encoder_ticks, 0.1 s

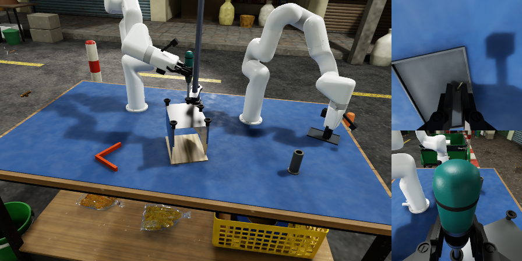R joints 27 -39 4 156 88 56 -111, 298 2 335, 0 95 -32, 100 0 0, 34. L joints 64 -10 -138 145 -14 28 -7, 185 701 36, 1 0 -100, 81 -59 0, 11. Camera 1356 195 705, -84 -11 -53, -15 99 4
2354,1608,2099,3823,3048,2688,787,34,2781,1932,482,3700,1887,2365,1967,11

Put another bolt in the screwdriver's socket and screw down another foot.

2354,1612,2098,3819,3048,2690,787,24,2783,1928,480,3700,1882,2362,1972,11
